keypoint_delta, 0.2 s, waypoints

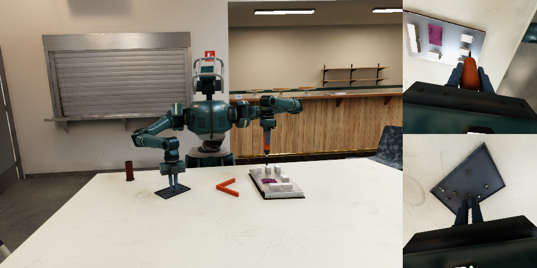R -146 434 1029, 0 100 0, 94 0 33, 9. L 334 267 1202, 0 100 1, -1 -1 100, 34. Base. Camera 467, -1 18 98, 100 4 0

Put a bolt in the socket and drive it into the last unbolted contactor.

R500500500496500499504500502 L501500502498501464498499532 B500500500
